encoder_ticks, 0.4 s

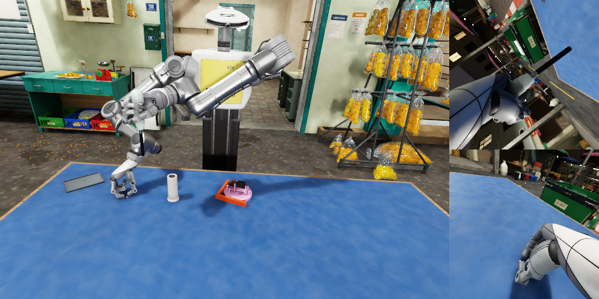R joints 18 55 -50 114 9 -82 124, 576 -358 7, 24 19 -95, 52 -85 -4, 0, tips 18 38 122, 19 63 124, 7 47 80, -11 43 71. L joints 106 21 -109 85 -9 -37 41, 738 -232 393, 99 -9 -11, 11 99 12, 0, tips 19 -52 133, 17 -65 134, 7 -41 78, -10 -37 74. Torso joints 724. Base. Camera 1391 39 628, -90 -1 -43, -3 100 5
2256,2668,1482,3343,2148,1110,3458,0,18,38,122,19,63,124,7,47,80,-11,43,71,3253,2287,806,3017,1950,1624,2518,0,19,-52,133,17,-65,134,7,-41,78,-10,-37,74,724,0,0,2048

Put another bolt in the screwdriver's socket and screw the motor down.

2254,2663,1479,3336,2143,1115,3459,1,17,39,122,19,63,124,7,47,80,-11,44,71,3254,2287,806,3018,1954,1627,2518,0,19,-53,132,17,-64,133,7,-43,75,-10,-41,67,724,0,0,2048
